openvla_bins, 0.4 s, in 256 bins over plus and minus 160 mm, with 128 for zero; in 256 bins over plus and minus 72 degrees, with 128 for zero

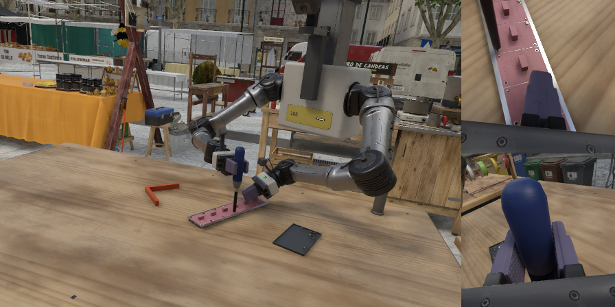R 29 44 1025, 49 27 -83, -87 7 -49, 32. L 57 147 1141, -87 47 -17, -33 -29 90, 0. Base. Camera 501, 9 -96 -28

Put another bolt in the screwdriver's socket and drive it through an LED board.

129 128 130 128 128 128 0 128 128 128 128 128 128 0 128 128 128
